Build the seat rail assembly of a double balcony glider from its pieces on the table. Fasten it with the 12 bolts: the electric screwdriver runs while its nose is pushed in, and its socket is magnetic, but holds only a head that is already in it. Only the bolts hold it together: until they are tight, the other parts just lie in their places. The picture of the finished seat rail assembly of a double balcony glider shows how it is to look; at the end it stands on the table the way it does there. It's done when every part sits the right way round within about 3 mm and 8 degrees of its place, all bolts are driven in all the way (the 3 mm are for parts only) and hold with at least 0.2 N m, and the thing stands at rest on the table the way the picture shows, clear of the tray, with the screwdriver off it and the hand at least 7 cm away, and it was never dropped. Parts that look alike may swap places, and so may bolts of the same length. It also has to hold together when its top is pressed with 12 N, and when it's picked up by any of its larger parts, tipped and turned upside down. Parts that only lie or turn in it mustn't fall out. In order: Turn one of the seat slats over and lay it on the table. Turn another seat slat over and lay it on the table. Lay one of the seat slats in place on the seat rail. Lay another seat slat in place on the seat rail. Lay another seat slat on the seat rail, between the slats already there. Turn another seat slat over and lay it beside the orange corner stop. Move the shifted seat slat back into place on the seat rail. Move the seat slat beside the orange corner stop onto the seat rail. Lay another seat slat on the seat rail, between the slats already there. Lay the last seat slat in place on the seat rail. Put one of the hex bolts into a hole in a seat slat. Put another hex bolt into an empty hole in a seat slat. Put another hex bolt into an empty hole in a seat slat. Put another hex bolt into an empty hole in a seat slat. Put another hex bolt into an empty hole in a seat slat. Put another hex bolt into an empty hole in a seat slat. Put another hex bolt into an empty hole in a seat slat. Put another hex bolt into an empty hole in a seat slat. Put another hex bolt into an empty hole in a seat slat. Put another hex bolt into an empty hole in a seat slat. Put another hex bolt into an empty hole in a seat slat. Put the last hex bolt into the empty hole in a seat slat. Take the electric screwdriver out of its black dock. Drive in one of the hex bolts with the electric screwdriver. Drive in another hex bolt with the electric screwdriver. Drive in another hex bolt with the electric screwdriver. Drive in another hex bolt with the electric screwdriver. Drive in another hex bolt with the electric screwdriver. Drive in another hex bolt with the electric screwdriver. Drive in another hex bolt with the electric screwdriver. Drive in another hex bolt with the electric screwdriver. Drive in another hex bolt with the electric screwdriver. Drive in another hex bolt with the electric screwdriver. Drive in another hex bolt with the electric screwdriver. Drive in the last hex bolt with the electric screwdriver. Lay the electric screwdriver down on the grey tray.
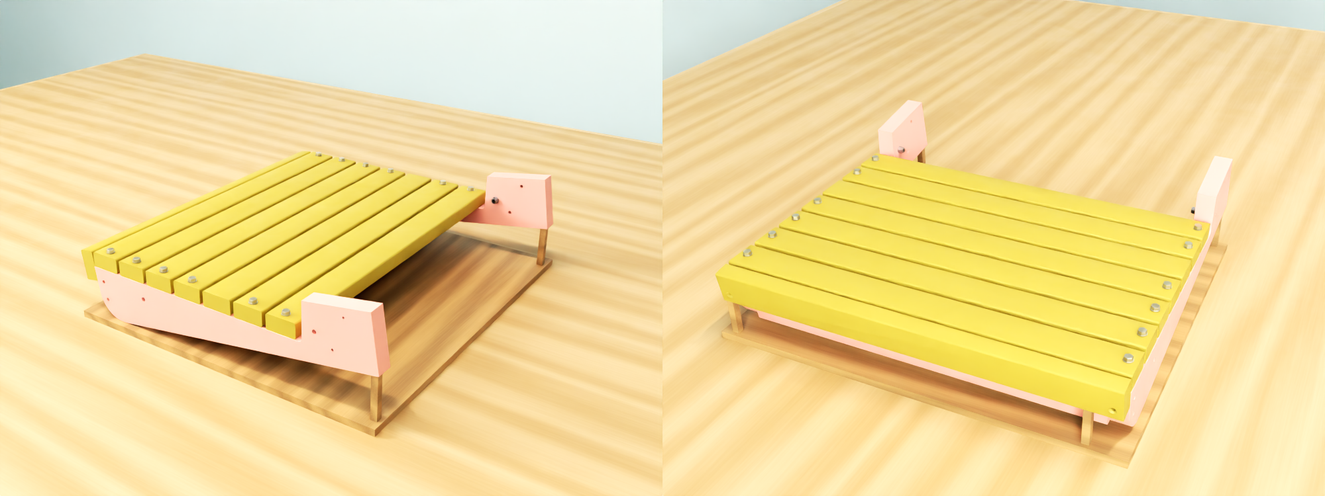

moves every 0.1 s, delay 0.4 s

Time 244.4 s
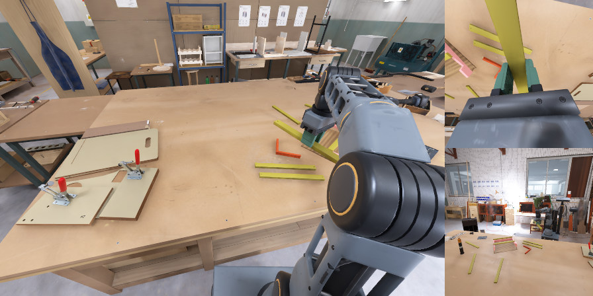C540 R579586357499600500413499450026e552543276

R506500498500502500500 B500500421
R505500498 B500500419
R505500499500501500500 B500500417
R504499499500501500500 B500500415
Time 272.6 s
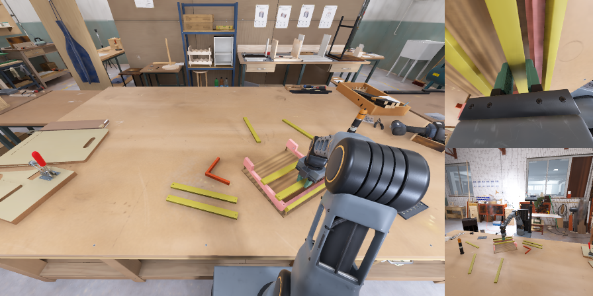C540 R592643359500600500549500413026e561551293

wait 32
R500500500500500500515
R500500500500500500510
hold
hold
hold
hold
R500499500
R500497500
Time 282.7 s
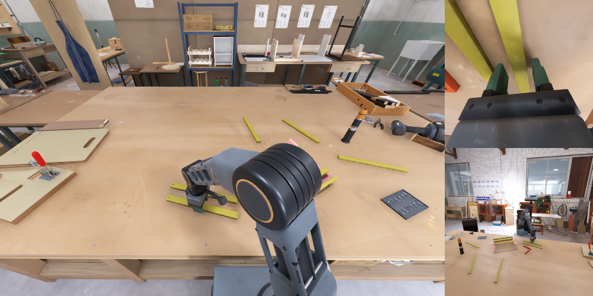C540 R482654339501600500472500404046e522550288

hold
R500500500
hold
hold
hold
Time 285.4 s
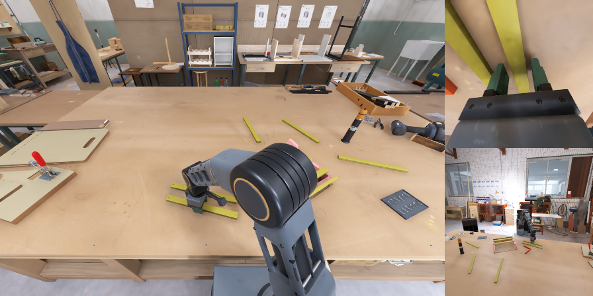C540 R481655339500600500472500404034e522551288

hold
R500498500
R500496501
R501491501
R503486502
R509482505500498500500
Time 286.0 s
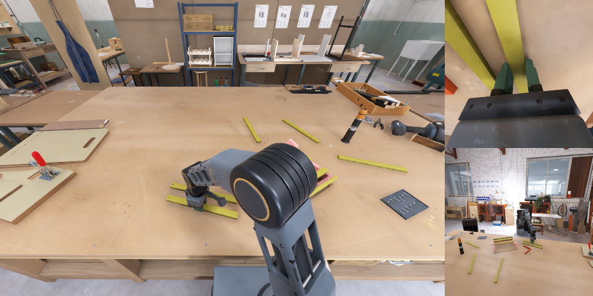C540 R481655339500600500472500404026e522551288

R516480510500496500500
R525479515500494500500
R533479519500491500500
R538479522500490500500
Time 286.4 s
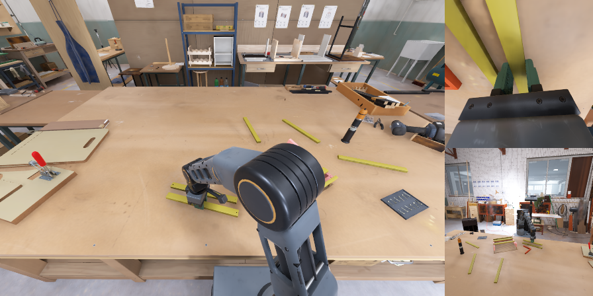C540 R483650341500600500473500404026e525549286

R539479522500490499500
R540480522500489499500
R541482523501489499500
R541482524501489500500
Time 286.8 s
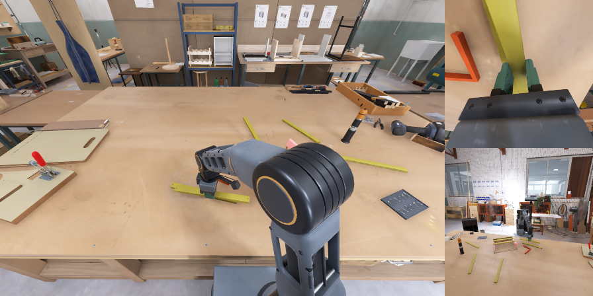C540 R496641348499600499485499401026e531547284

R542481525500489500500
R543481525500490499500
R543484526500490499500
R543486526500489499500
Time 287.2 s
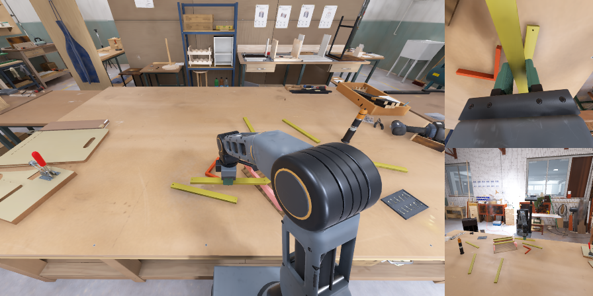C540 R514632358499600500502500400026e537546284

R543488526501489500500
R542490524501489500500
R542492523500489499500
R543496524500489499500
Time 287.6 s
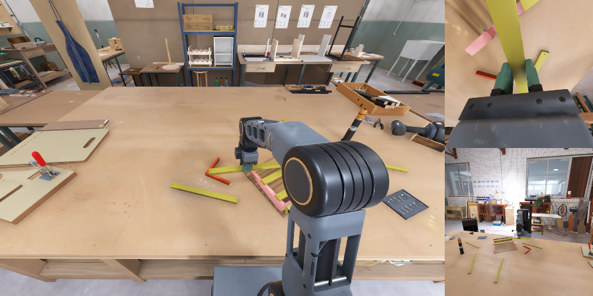C540 R530626368500600499516499401026e541547288

R544501525500490500500
R542509525501491500500
R539515523501491499500
R533522519500493499500
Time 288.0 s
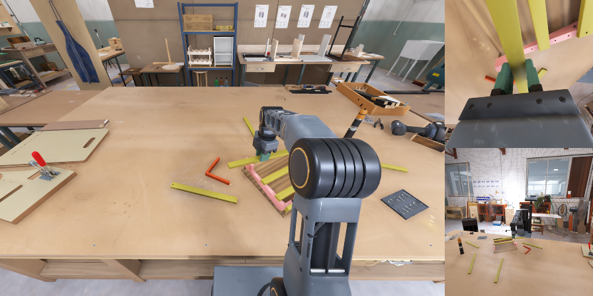C540 R551622379500600499534499406026e547551297

R525527515500495500500
R516528510
R509524505
R504517503
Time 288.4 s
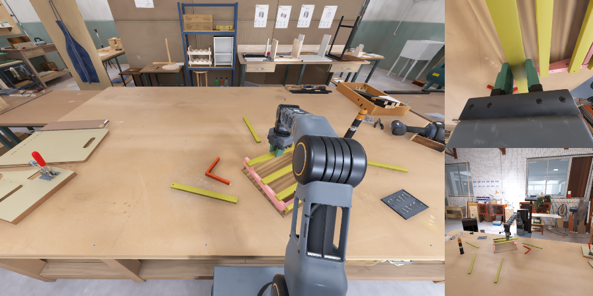C540 R568628389500600499546499411026e554559308

R501511501
R500505500
hold
hold
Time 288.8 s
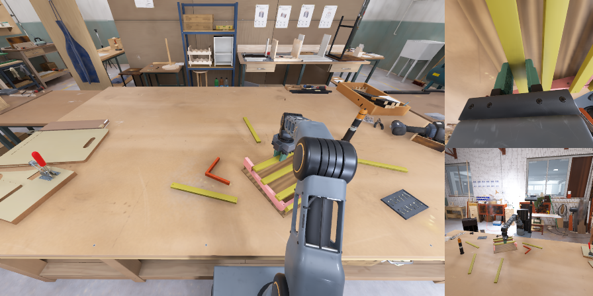C540 R573638392500600499548500412026e557564312

hold
hold
hold
hold
hold
R500500500
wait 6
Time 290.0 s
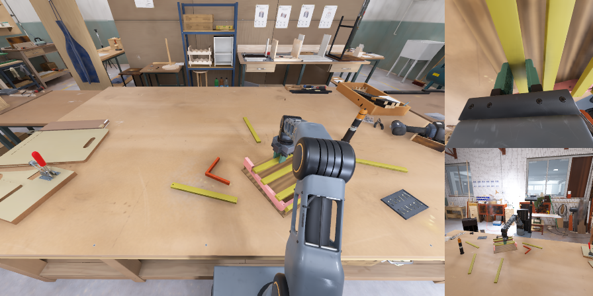C540 R573640392500600500548500412026e557564313

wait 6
R500500500
R500502500
R499504499
R499505499
R500504500501499500500
R501505500
R500505500
R500504500
R500502500
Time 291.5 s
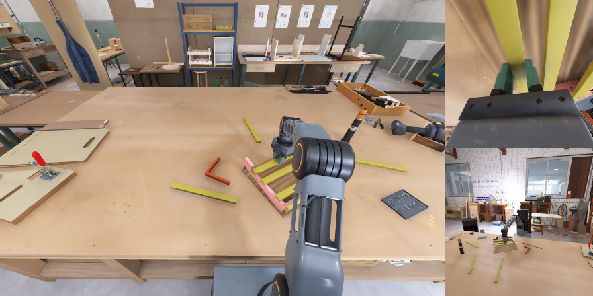C540 R573641392500600500548500412026e557564313

R500500500
hold
hold
hold
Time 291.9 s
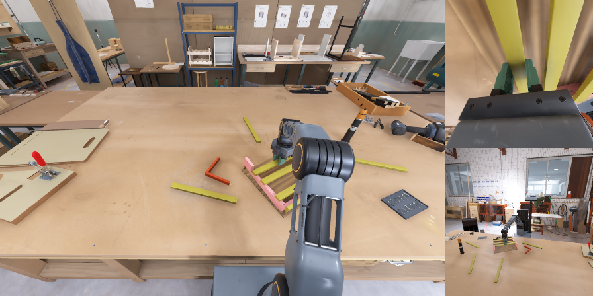C540 R573643392500600500549500413026e557564313

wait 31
R500500500500500500515
R500500500500500500510
hold
hold
hold
hold
hold
R500498500
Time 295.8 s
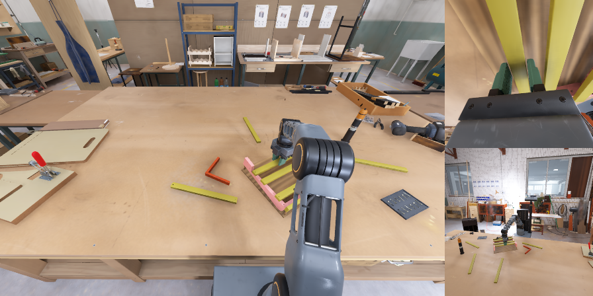C540 R573643392500600500549500413039e557564313

R500495500
R497490498500501499500
R494486495499503499510
R487483490499505499500
R480482485498508499500
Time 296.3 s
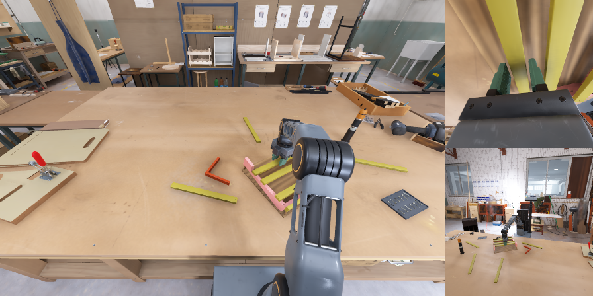C540 R573642392500600500549500413036e557564313

R474481480498511498500
R469482476498513497500
R467484474498513497500
R467485473498514496500
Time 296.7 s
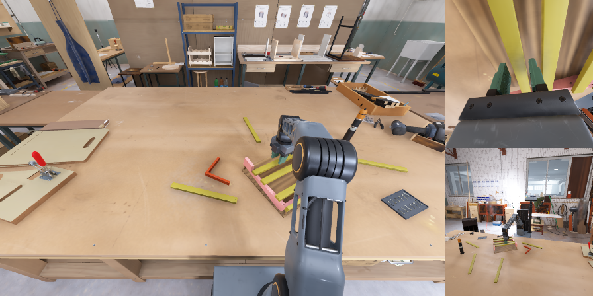C540 R570637390501600499545499411036e555561310

R468487473498514496500
R467489473499514496500
R466491473500514496500
R465491473500514496500
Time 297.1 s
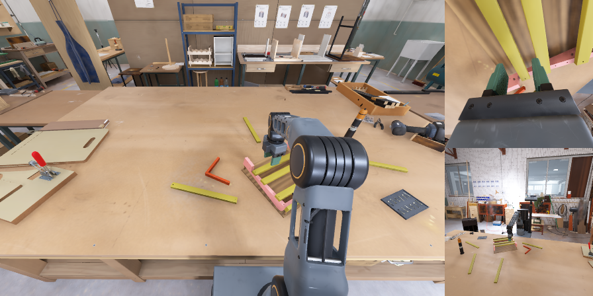C540 R556629378505600496526495403046e547552298

R465493473500514495500
R465495472501514495500
R466500473502514496500
R467506474502513496500
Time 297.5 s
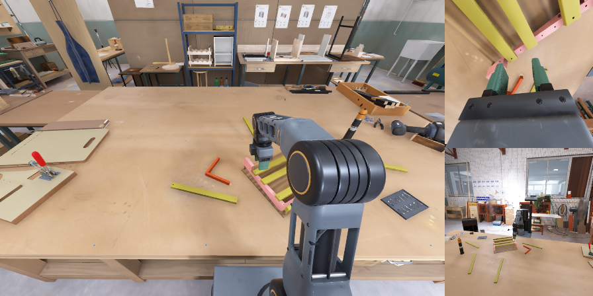C540 R543625368510599494507493400046e543548290

R470511477501510496500
R475513481501508497500
R483511487501505499500
R490508493
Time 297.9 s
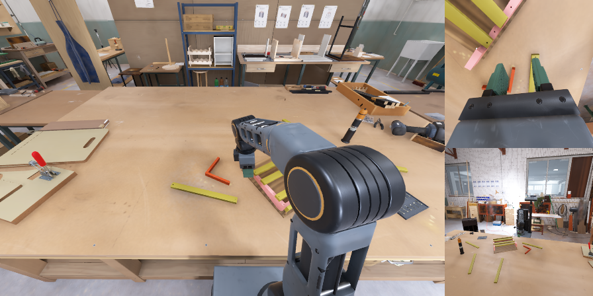C540 R526623355517598494483497402046e539544280

R496505497500501500500
hold
hold
R500500500
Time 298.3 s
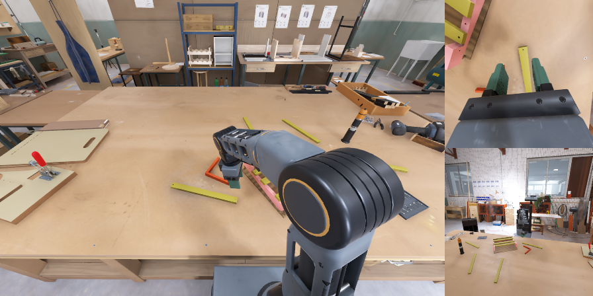C540 R517627348520598494473500404046e537544279

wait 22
R499500500
R496502501500500501500
R491505502
R483509504501500502500
R475512506501500504500
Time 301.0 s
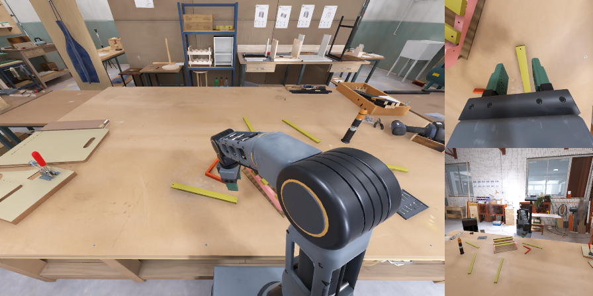C540 R516629347520598494472500404046e536544279

R470516508501500505500
R467519509502500506500
R467521508502500507500
R467521508502500507500
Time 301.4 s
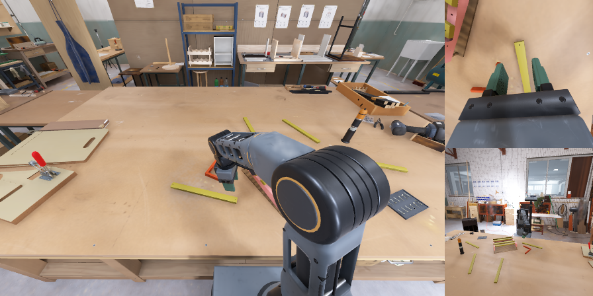C540 R510632349518598494472500404046e534546283

R468523508502500507500
R470523508502500506500
R476523507502500505500
R482521505501500504500
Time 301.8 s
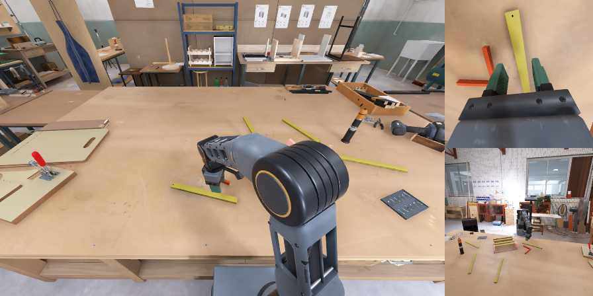C540 R496640352509600497472499404046e527550290

R489517503
R494512502501500501500
R498508500501500501500
R499504500
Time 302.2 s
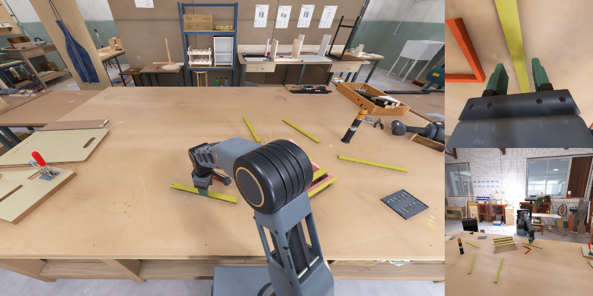C540 R486649355502600499472499404046e523553295

R500502500
hold
hold
hold
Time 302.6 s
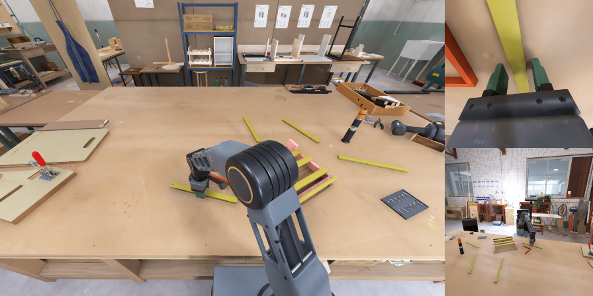C540 R482655356500600500472500404046e520556297

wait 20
R500500500500500500460
R500500500500500500460
R500500500500500500460
hold
hold
hold
hold
R500500500500500500460
R500500500500500500466
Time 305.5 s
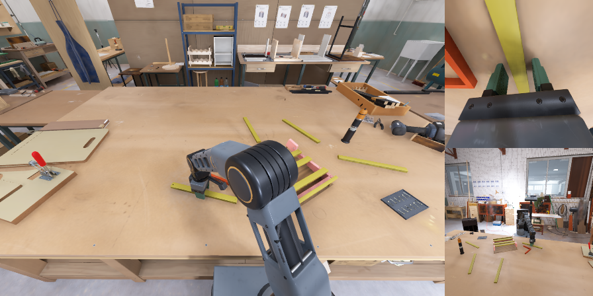C540 R482655356500600500472500404046e520556298

hold
R500499500
R500497500
R500493500
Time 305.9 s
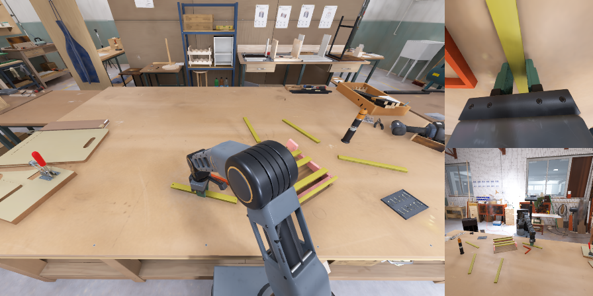C540 R482655356500600500472500404026e520556298

R501488501
R504484502500499500500
R512479502500497500500
R521476503500496500500
R530474505500494500500
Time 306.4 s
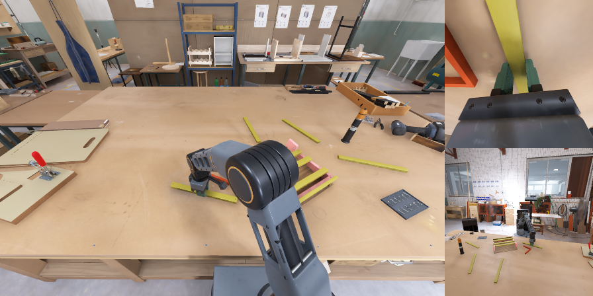C540 R482654356500600500472500404026e520556297

R536476507500492500500
R541478507500490500500
R544481507500489499500
R546482506500489499500
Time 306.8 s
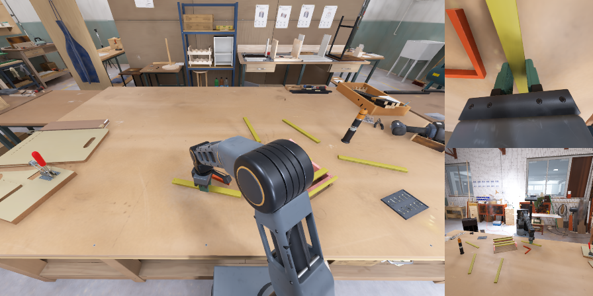C540 R489644357500600500477500403026e527551292

R547484506500489500500
R547486507500489500500
R547488508500489499500
R547489508500490499500
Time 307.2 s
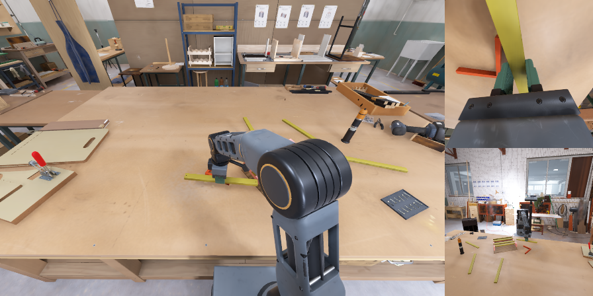C540 R507635360500600500492500400026e535547288

R547490508500490499500
R547492508500489499500
R547494508500489500500
R549496509500489500500
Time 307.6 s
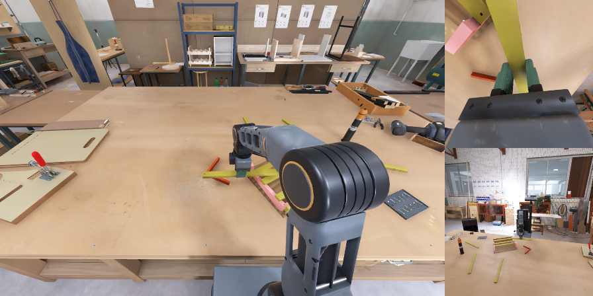C540 R527629363500600499509500400026e541546286

R549498510500489499500
R549500509500489499500
R548503508500490499500
R547507508501491500500
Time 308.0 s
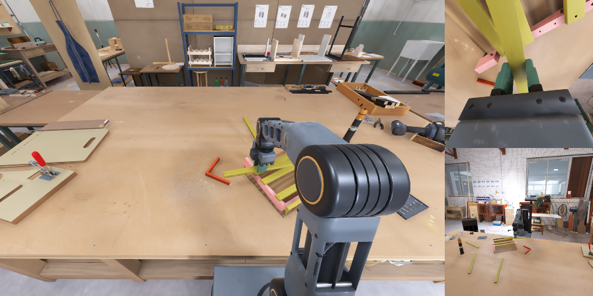C540 R548626366499600499525499403026e547546287

R543511508501491500500
R536515507500493499500
R526518506500496499500
R516519504
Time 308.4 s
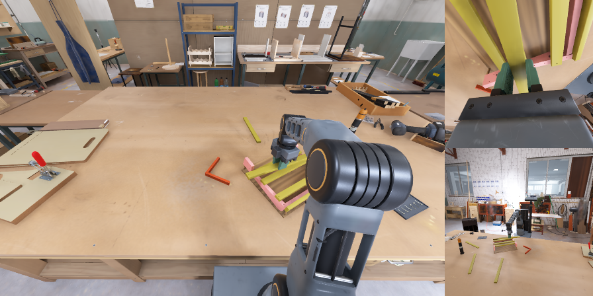C540 R569626370500600499540499408026e553549292

R509517502
R503512500
R500507500
hold
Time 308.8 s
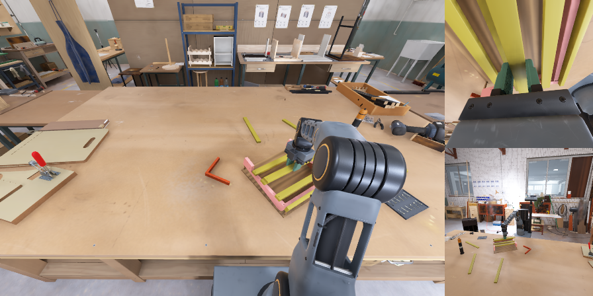C540 R583633372500600499548499412026e559553298

hold
hold
hold
hold
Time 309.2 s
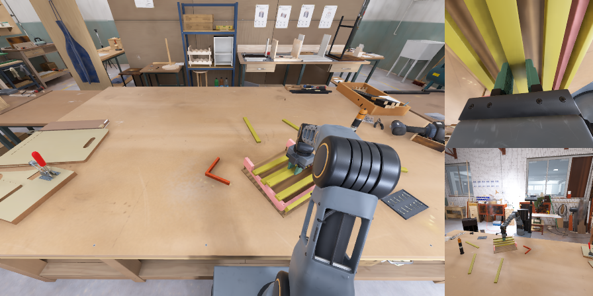C540 R584638373500600499548499412026e559554299

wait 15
R500501499
R501503499500499500500
R501504499
R500505499
R499505499
R499504500
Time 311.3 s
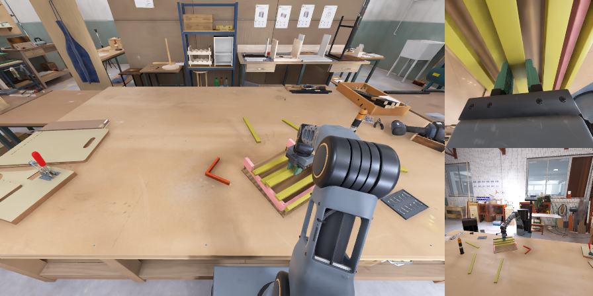C540 R584639372500600500548499412026e559554299

R500504500
R500504500
hold
R500500500
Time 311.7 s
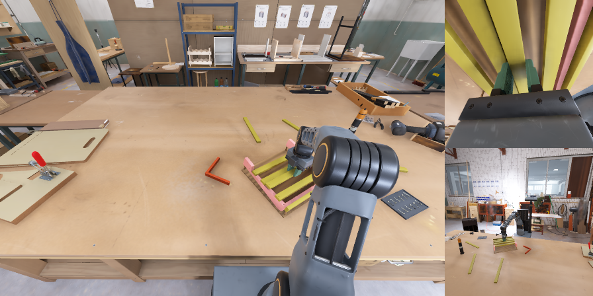C540 R584641372500600499549499413026e559554300

hold
hold
hold
hold
hold
